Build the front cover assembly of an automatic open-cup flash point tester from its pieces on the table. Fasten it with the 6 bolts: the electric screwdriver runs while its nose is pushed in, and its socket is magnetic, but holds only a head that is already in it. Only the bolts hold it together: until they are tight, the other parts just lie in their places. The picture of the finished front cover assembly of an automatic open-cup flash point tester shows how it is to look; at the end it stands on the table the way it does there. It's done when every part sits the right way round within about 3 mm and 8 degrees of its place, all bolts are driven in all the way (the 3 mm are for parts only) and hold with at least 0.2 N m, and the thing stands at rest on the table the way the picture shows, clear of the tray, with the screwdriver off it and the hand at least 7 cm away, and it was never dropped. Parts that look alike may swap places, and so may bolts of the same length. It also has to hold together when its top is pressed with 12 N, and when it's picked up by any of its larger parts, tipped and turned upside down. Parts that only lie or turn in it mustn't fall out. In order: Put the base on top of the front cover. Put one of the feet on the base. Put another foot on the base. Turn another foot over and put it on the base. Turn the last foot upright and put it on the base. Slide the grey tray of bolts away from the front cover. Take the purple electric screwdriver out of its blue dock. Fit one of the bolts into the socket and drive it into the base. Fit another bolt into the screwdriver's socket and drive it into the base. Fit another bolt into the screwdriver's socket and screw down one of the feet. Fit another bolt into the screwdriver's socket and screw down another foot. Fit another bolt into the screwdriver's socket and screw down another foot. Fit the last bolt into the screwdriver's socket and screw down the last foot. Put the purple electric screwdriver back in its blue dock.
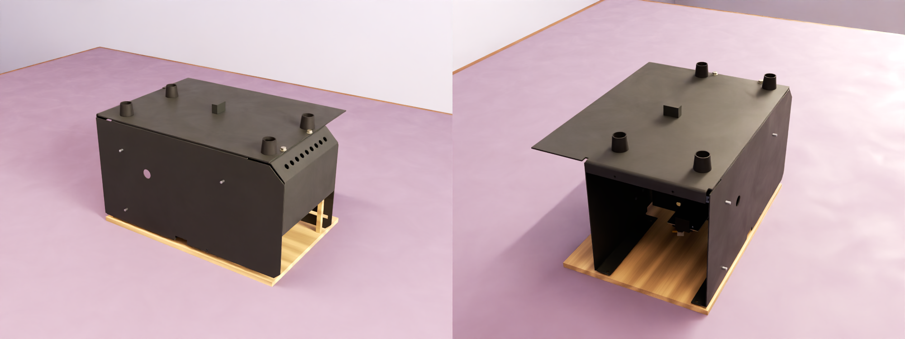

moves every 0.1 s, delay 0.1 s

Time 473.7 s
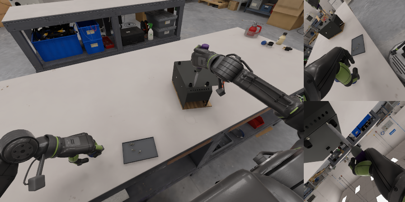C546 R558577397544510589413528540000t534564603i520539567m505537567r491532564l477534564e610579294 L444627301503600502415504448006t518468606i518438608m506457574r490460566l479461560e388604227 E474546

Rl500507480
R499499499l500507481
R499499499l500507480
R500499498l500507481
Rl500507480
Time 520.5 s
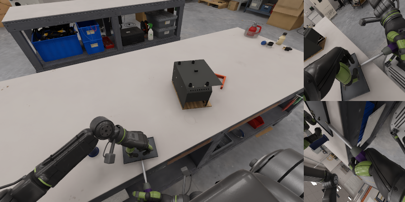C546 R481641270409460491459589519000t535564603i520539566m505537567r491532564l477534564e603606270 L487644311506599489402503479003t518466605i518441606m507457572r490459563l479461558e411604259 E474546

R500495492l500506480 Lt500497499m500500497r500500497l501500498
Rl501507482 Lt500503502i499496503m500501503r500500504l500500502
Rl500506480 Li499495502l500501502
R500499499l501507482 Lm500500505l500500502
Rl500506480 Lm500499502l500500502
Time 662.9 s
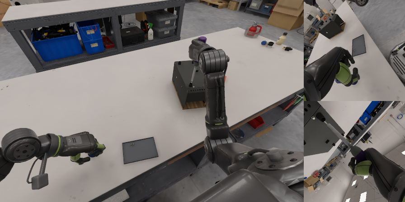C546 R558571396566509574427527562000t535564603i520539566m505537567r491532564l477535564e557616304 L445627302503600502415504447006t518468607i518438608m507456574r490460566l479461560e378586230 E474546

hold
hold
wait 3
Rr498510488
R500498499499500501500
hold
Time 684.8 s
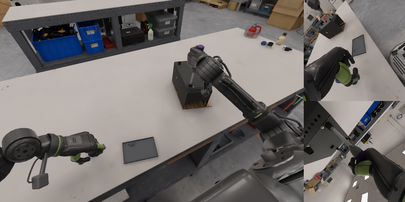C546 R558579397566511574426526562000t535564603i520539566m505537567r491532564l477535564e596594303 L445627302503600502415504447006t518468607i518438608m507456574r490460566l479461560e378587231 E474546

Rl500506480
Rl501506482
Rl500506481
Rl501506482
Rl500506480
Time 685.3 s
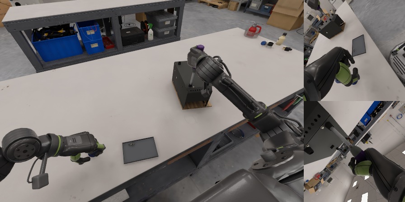C546 R558579397566511574426526562000t535564603i520539566m505537567r491532564l476535564e596594303 L445627302503600502415504447006t518468607i518438608m507456574r490460566l479461560e378587231 E474546

Rl501506482
Rl500506481
Rl501506482
Rl501506480
Rl501506482
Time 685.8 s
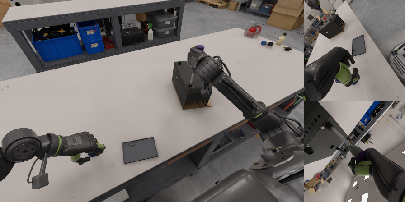C546 R558579397566511574426526562000t535564603i520539566m505537567r491532564l477535564e596594303 L445627302503600502415504447006t518468607i518438608m507456574r490460566l479461560e378587231 E474546

Ri501507490l500506480
Rl501506482
Rl500506481
Rl501506482
Rl500506481
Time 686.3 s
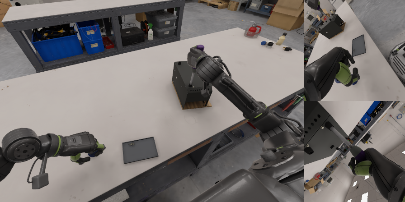C546 R558579397566511574426526562000t535564603i520539566m505537567r491532564l477535564e596594303 L445627302503600502415504447006t518468607i518438608m507456574r490460566l479461560e378587231 E474546

Rl501506482
Rl500506481
Rl501506482
Rl500506481
Rl501506482
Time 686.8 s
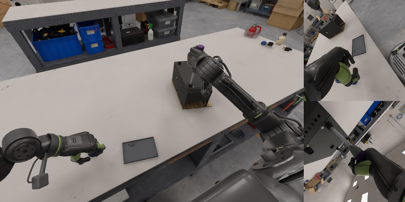C546 R558579397566511574426526562000t535564603i520539566m505537567r491532564l477535564e596594303 L445627302503600502415504447006t518468607i518438608m507456574r490460566l479461560e378587231 E474546

Rl500506481
Rl501506482
Rl500506481
Ri500508491l501506482
Rl500506481
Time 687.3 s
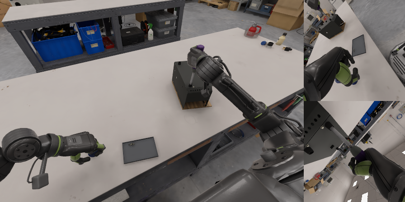C546 R558579397566511574426526562000t535564603i520539566m505537567r491532564l477535564e596594303 L445627302503600502415504447006t518468607i518438608m507456574r490460566l479461560e378587231 E474546

Rr498510488l501506482
Rl500506481
Rl501506482
Rm500508489l500506481
Rl501506482
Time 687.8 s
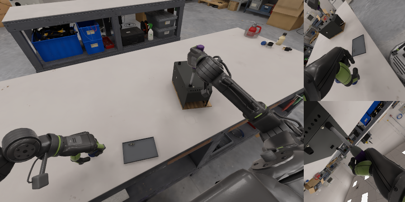C546 R558579397566511574426526562000t535564603i520539566m505537567r490532564l477535564e596594303 L445627302503600502415504447006t518468607i518438608m507456574r490460566l479461560e378587231 E474546

Ri501508491l500506481
Rl501506482
Rl500506481
Rl501506482
Rm500509490r499511488l500506481
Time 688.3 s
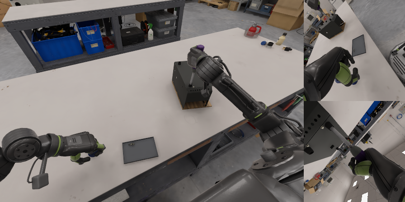C546 R558579397566511574426526562000t535564603i520539566m506537567r490532564l476535564e596594303 L445627302503600502415504447006t518468607i518438608m507456574r490460566l479461560e378587231 E474546

Rl501506482
Rl500506481
Rl501506482
Rl500506481
Rl501506482
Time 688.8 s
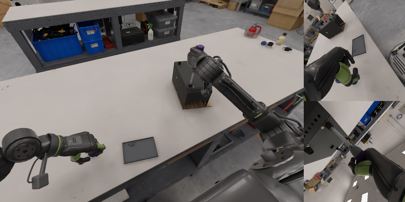C546 R558579397566511574426526562000t535564603i520539566m506537567r491532564l477535564e596594303 L445627302503600502415504447006t518468607i518438608m507456574r490460566l479461560e378587231 E474546

Rl500506481
Rl501506482
Rl501506480
Rl501506482
Rl500506481
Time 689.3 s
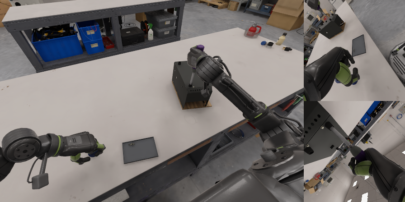C546 R558579397566511574426526562000t535564603i520539566m506537567r491532564l477535564e596594303 L445627302503600502415504447006t518468607i518438608m507456574r490460566l479461560e378587231 E474546

Rl501506482
Rl500506481
Rl501506482
Rl500506481
Rl501506482
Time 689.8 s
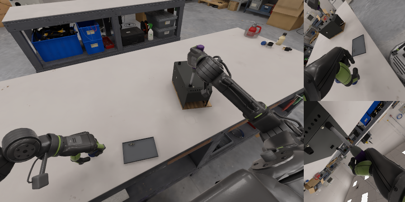C546 R558579397566511574426526562000t535564603i520539566m506537567r491532564l477535564e596594303 L445627302503600502415504447006t518468607i518438608m507456574r490460566l479461560e378587231 E474546

Rl500506481
Rl501506482
Rm499509491l500506481
Rl501506482
Rl500506481
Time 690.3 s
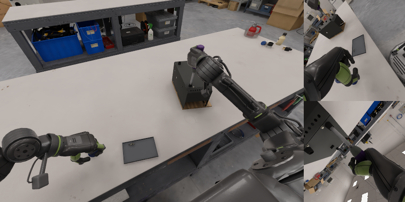C546 R558579397566511574426526562000t535564603i520539566m505537567r491532564l476535564e596594303 L445627302503600502415504447006t518468607i518438608m507456574r490460566l479461560e378587231 E474546

Rl501506482
Rl500506481
Rl501506482
Rl500506481
Rl501506482
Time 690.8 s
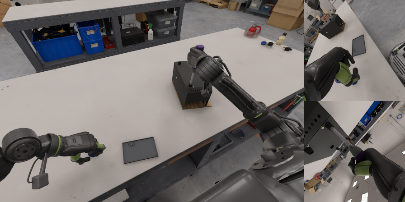C546 R558579397566511574426526562000t535564603i520539566m505537567r491532564l477535564e596594303 L445627302503600502415504447006t518468607i518438608m507456574r490460566l479461560e378587231 E474546

Rl500506481
Rl501506482
Rl500506481
Rl501506482
Rm500509490l500506481
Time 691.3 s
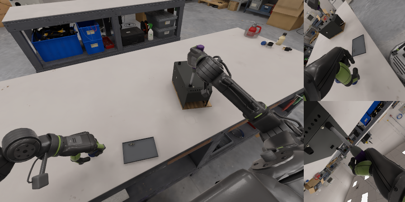C546 R558579397566511574426526562000t535564603i520539566m505537567r491532564l476535564e596594303 L445627302503600502415504447006t518468607i518438608m507456574r490460566l479461560e378587231 E474546

Rl501506482
Rl500506481
Rl501506482
Rl500506481
Rr499510487l501506482
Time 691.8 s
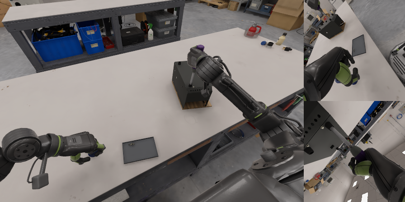C546 R558579397566511574426526562000t535564603i520539566m505537567r491532564l477535564e596594303 L445627302503600502415504447006t518468607i518438608m507456574r490460566l479461560e378587231 E474546

Rl500506480
Rl501506482
Rl500506481
Rl501506482
Rl500506481
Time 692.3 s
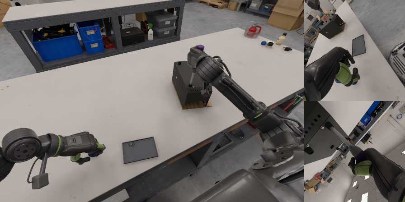C546 R558579397566511574426526562000t535564603i520539566m505537567r491532564l476535564e596594303 L445627302503600502415504447006t518468607i518438608m507456574r490460566l479461560e378587231 E474546

R499501499l501506482
R498497498l500506481
R498491498m500508490l501506482
R498485497i501507491l500506481
R495477493503499499500l501506482
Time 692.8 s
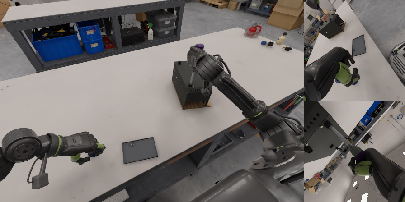C546 R557577397566511574426527562000t535564603i520539566m506537567r491532564l477535564e596593303 L445627302503600502415504447006t518468607i518438608m507456574r490460566l479461560e378587230 E474546

R491476488505499498500r498510488l500506480
R483487480509499495500l501506482
R475502471513498493500l500506481
R471510467516497492500l501506482
R472511466517497492500l500506481
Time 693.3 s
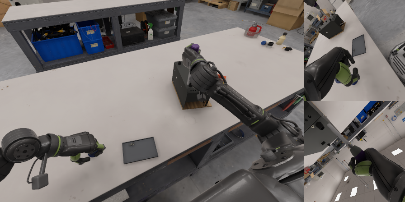C546 R547572385563489577426522564000t535564603i520539566m506537567r491532564l477535564e595598300 L445627302503600502415504447006t518468607i518438608m507456574r490460566l479461560e378587230 E474546

R472511467516497492500l501506482
R471511468516497492500l500506481
R472512468517497492500l501506482
R472513468517497492500l500506481
R474513468517497492500l500506482
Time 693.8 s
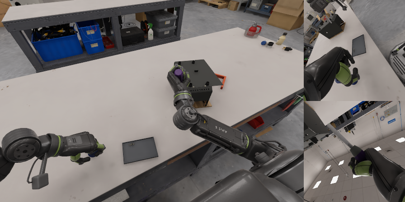C546 R531579367554456572425513565000t535564603i520539566m506537567r491532564l477535564e590610289 L445627302503600502415504447006t518468607i518438608m507456574r490460566l479461560e378587230 E474546

R476512468517497492500l500506481e495512486
R478512468517497491500m499509490l500506482
R479514468517497491500l500506481
R480515468514495491500l501506482
R482515469509492489500l500506481
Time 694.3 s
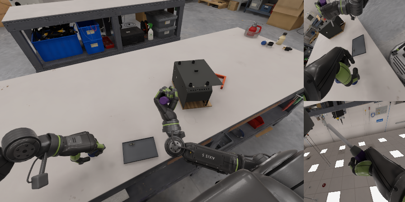C546 R519585351541431559422507562000t535564603i520539566m505537567r491532564l477535564e588615283 L445627302503600502415504447006t518468607i518438608m507456574r490460566l479461560e378586230 E474546

R484514470507490487500
R485515470507488487500l500505481 Lt500502500i500498500
R486515471506488487500 L503501501500497500500t499507501i499493499
R486516471506489487500l501505481 L507504504501494500500
R486517471506489487500 L512507508501490500500t499505500i499496500
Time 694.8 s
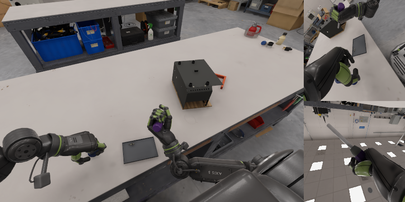C546 R508594335511417555414519546000t535564603i520539566m505537567r491532564l476535564e594611280 L446627303503600502417504445012t517472607i518434607m507456574r490460566l479461560e378587231 E474546

R487518471506488486500 L515508512501486499500t500501499
R489517471506488486500i500508491 L518509513501484499500
R489517472506488487500 L519510513501483500500
R490516472506489487500 L519510513502483500500
R492515472506489487500 L518510513502483499500
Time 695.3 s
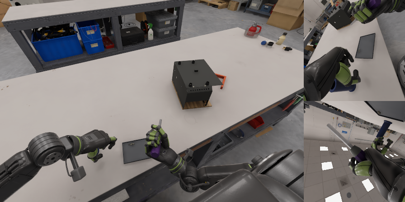C546 R499605316475413543413539528000t535564603i520539566m505537567r491532564l477535564e599605281 L456634311503600505438506422016t517474606i517432608m506456574r490460566l479461560e386596237 E474546

R494515473506488487500 L518509513502484499500
R496515474506488487500 L517509513502484500500
R498516474507489486500 L517510513502483500500
R500517472507490485500 L518510513501483499500
R501518471507491485500r499510488 L518509513501484499500
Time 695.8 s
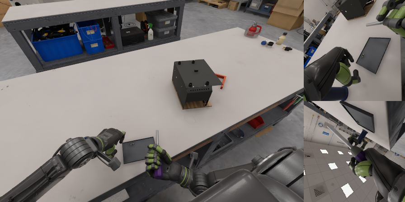C546 R496615301446420525421559516000t535564603i520539566m505537567r491532564l477535564e604599284 L466639319503600508466508406016t517474606i517432608m506456574r490460566l479461560e399607242 E474546

R503518471507491485500 L517509513502484500500
R507518473508491485500 L514508510502486500500
R510517474508491485500 L510505507501490500500
R512517475507491484500 L505502503501495500500
R512516475507491484500 L501501500501498500500
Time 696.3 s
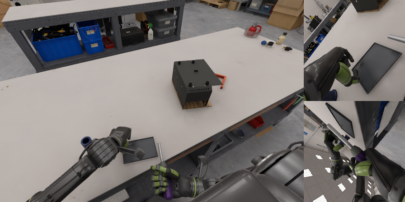C546 R500627285423437504438577513000t535564603i520539566m505537567r491532564l477535564e609590285 L472643324502599510487510401016t517474606i517432608m506456574r490460566l479461560e411614245 E474546

R512516476507491485500
R511516476507492485500
R510513480506493487500
R507510485505494490500
R504506491503496494500m500508490
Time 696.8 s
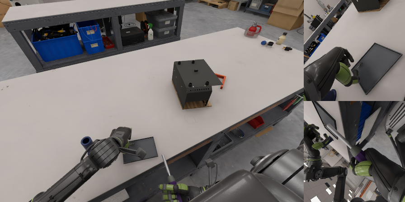C546 R505636273410458486456589516000t535564603i520539566m505537567r491532564l477535564e612583286 L472644324502599511487511401016t517474606i517432608m506456574r490460566l479461560e411614245 E474546

Ri501507490
R499499499501500499500
hold
hold
Rl501506482 L500499500
Rl501505481
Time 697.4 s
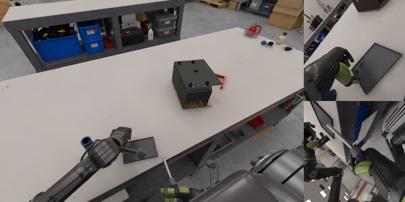C546 R505637272410460484458589516000t535564603i520539566m506537567r491532564l477535564e613583286 L472643324501599511487511401016t517474606i517432608m506456574r490460566l479461560e411614245 E474546

hold
Ri501508491m500509490
Rl502506482
Rl501506482
Rl501505481 L499499499
Rl501504482
Ri500508491
hold
Rm499509490
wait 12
Rl501504482
hold
Rm500509491
Ri501508491
hold
hold
hold
Rl501503482
hold
hold
hold
hold
Rm499509490
hold
Rl501504482
hold
hold
hold
hold
hold
hold
Rl502504482
hold
hold
Rm500509490 L499501500500498500500
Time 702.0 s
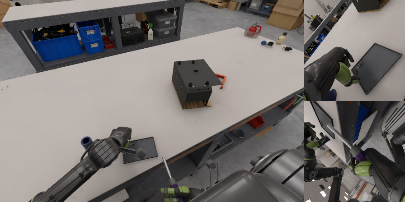C546 R505637272410460485458589516000t535564603i520539566m505537567r491532564l477535564e613583286 L472643324501599511487511401016t517474606i517432608m506456574r490460566l479461560e411614245 E474546

Rl501506482 L499506500500495500500
Rl500505481 L499509500500493500500
Rl500506482 L499509500500493500500
Rl500505481 L499509500500494500500e505502499
L499509500
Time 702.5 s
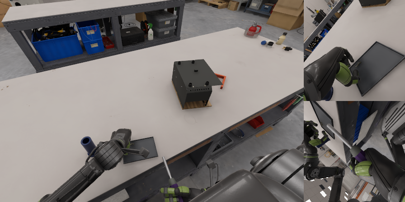C546 R505637272410460485458589516000t535564603i520539566m506537567r491532564l477535564e612583286 L472648324500599510498510401016t517474606i517432608m506456574r490460566l479461560e414616244 E474546

L499507500
hold
Rr498511488
Rl501506482
Rl501505481
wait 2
Rl501506482 L500501499
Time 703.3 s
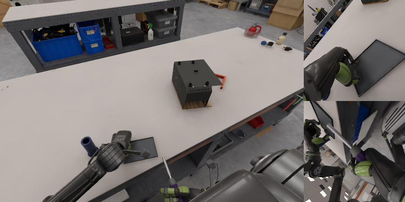C546 R505637272410460485458589516000t535564603i520539566m506537567r491532564l477535564e612583286 L472650324500599511499511401016t517474606i517432608m506456574r490460566l479461560e415617244 E474546

Rl501505481 L500502499
L499502499
L499503499t500499500i500501500
Rl502504482 Lt500497499i500503499m500500499r500500499l500500499
Lt501494499i501506498m500500497r500500497l501500497
Lt501494499i501506498
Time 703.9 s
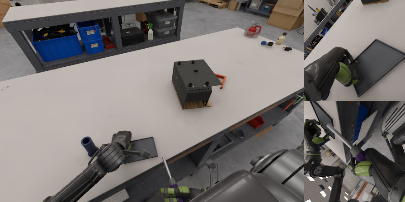C546 R505637273410460485458589516000t535564603i520539566m506537567r491532564l477535564e612583286 L472651324500599511499511401012t517472605i518434607m507456573r490460565l479461559e415617243 E474546

Lt501495499m500500497r500500497l501499497
Ri500508491l501504482 L499502499t500496500i500503500m500500497r500500497l501499497
L499502500t500497500i500503500m500500497
L499499500t500497500m500500497r500499497l500500498
Lt501497500i501503500m500500497r500499497l500500498
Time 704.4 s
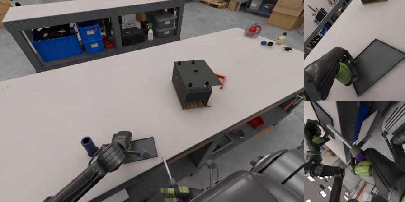C546 R505637273410460485458589516000t535564603i520539566m506537567r491532564l477535564e612583286 L472651324500599510499510401002t518465605i518440606m507456568r490460560l479460555e415617244 E474546

Li500502500m500500497l500500498
Lm500500497r500499497l500499498
Lm500500497l500499498
Rr499511488 Lt499506502i499494502m500500506r500501506l500501505
Rm499508490 Lt499504502i499497502
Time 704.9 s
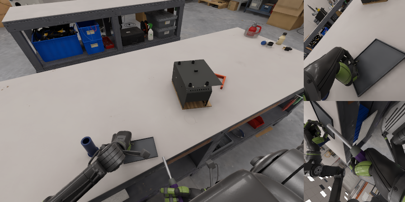C546 R505637272410460485458589516000t535564603i520539566m506537567r491532564l477535564e612583286 L472651324500599511499511401000t518464605i518441606m507456565r490459558l478460553e415617243 E474546

Ri501508491 L500500499
L500502499t500499501i500501501m500500505r500500504l500500504
L499503499t500499500i500501500l500500502
Lt501497499i501504499m500500501r500499500l501500500
L499503499t501495498i501506497m500500497r500500497l501500497
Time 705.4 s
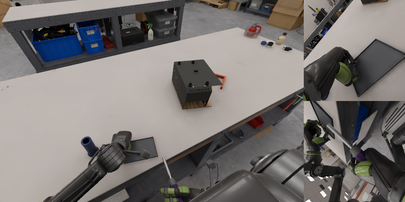C546 R505637273410460485458589516000t535564603i520539566m505537567r491532564l477535564e612583286 L472651324500599511499511401002t518465605i518440607m507457574r490460565l479461559e415617243 E474546

hold
Rm500508490 Lt500496499m500500497r500500497l501500497
Li500502500m500500497r500500497l501500498
L499502499t500498500m500500497l500500498
L499503499t500498500i500502500m500500497r500500497l500500498
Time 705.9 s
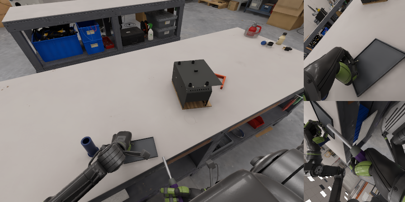C546 R505637272410460485458589516000t535564603i520539566m505537567r491532564l477535564e612583286 L472652324500599511499511401000t518460604i519445605m507457568r490460561l479461555e415617243 E474546

Lt500497500i500503500m500500497l500500498
Lt500497499m500500497r500499497l500499498
Lm500500497
Lt501496499i501504499m500499498l500499499
Li501504498r500499499l500499499
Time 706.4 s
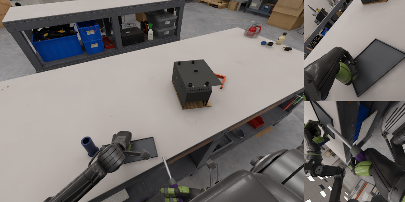C546 R505637273410460485458589516000t535564603i520539566m505537567r491532564l477535564e612583286 L472651324500599511499511401000t518460604i519445606m507456564r490459557l479460552e415617243 E474546

Lm500499499
Ll500499499
Lr499499499l500499499
Li500505498
Lr500499499
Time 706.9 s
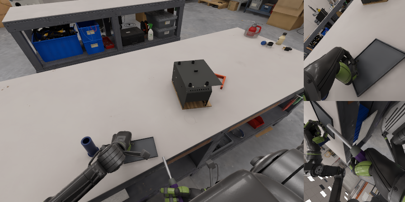C546 R505637273410460485458589516000t535564603i520539566m505537567r491532564l477535564e612583286 L472651324500599511499511401000t518459605i519445607m507455563r490458556l478458551e415617243 E474546

Li501505498
Rl501504482
Le537526473
L499503499t500496499
L499500498t500497499
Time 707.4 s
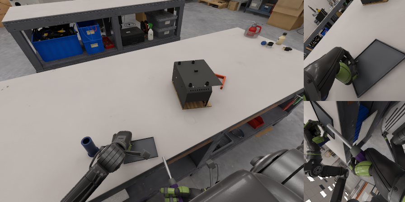C546 R506637273410460485458589516000t535564603i520539566m505537567r491532564l477535564e613583286 L473652324501599511499511401000t518459605i519446607m507455563r490457556l478458551e421622239 E474546

Rl501503482 L499494499
L499489499t500498499i500504498
L499487500i500503498
L500491500
L500495500
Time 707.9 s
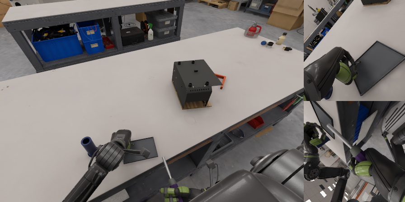C546 R505637272410460485458589516000t535564603i520539566m505537567r491532564l477535564e612583286 L472647324500599511499511401000t518459605i519446607m507455563r490457556l478458551e424623238 E474546

Lr499500501l500500501
Lt500498499m500500501
hold
Rm500509490l501504482
hold
hold
Rr498510488
hold
hold
Rl502504482
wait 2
Rm499509490
Rl501506482
Rl500505481
Rl501506482
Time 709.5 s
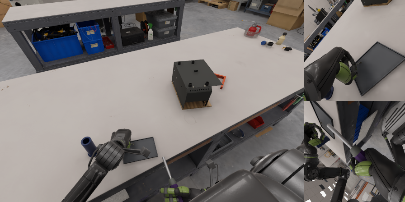C546 R505637272410460485458589516000t535564603i520539566m506537567r491532564l477535564e612583286 L472647324500599511499511401000t518459605i519446607m507455564r489458557l478458552e424623238 E474546

Rl500505481
Rl501506482
Rl500505481
Rl501506482
Rl500505481
Rl501506482
Rl501505481
Rr499511488
Rl502504482
hold
hold
Rl501504482
Rm500509490
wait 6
Lt500499500
hold
hold
hold
Lt500498499
hold
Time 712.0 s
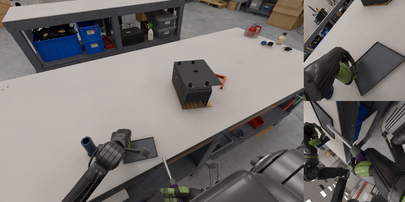C546 R505637272410460485458589516000t535564603i520539566m506537567r491532564l477535564e612583286 L472647324500599511499511401000t518459605i519446607m507455564r489458557l478458552e424623238 E474546

hold
hold
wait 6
R493499498 L501497498500504500500
R485500495500501499500 L503494496499509500500
R476501492500502499500 L505493493499513499500
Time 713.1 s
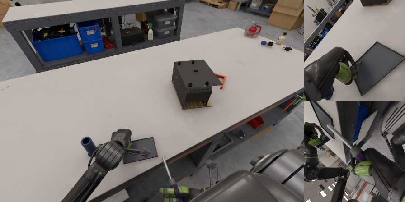C546 R503637272410460485458589516000t535564603i520539566m506537567r491532564l477535564e612586284 L473646324500599510495510401000t518459605i519446607m507455564r489458557l478458552e422622238 E474546

R471503490500502499500 L507495491498516499500
R469503490500502499500 L507497492498517499500t500498500
R469503491500502499500 L505498494498518499500
R471503492500502499500 L504499495498518499500
R473503494500502499500 L504499495498518499500
